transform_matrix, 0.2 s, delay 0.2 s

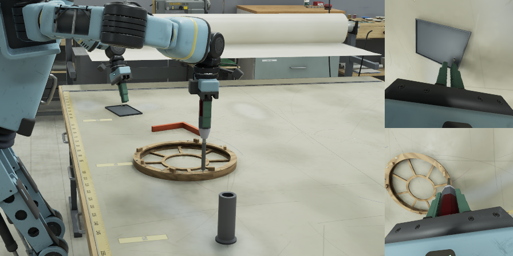R 481 -353 172, 0 0 -100, -8 -100 0, 32. L 392 501 32, 12 -42 -90, -24 87 -43, 9. Base. Camera 29 -1913 620, 25 93 -28, 97 -25 2
right matrix: 0.996 -0.084 -0.002 0.481 -0.084 -0.996 0.002 -0.353 -0.002 -0.002 -1.000 0.172; gripper: 0.032
left matrix: -0.964 -0.240 0.119 0.392 -0.268 0.869 -0.417 0.501 -0.003 -0.433 -0.901 0.032; gripper: 0.009
base: 0.000 0.000 0.000

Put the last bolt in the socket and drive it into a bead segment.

right matrix: 0.996 -0.084 -0.002 0.481 -0.084 -0.997 0.001 -0.353 -0.002 -0.001 -1.000 0.161; gripper: 0.000
left matrix: -0.963 -0.240 0.119 0.391 -0.268 0.868 -0.418 0.503 -0.003 -0.434 -0.901 0.020; gripper: 0.010
